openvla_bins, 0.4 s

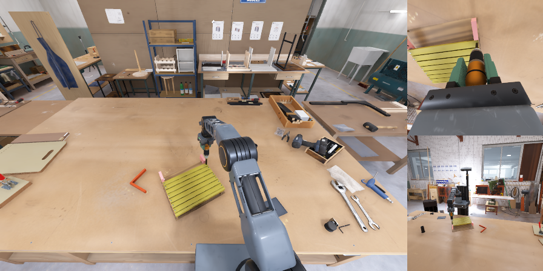R 12 59 898, -8 67 74, 85 -34 40, 35. Base. Camera 1620, 0 -76 -65

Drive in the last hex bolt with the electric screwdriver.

128 128 127 128 128 128 66 128 128 128
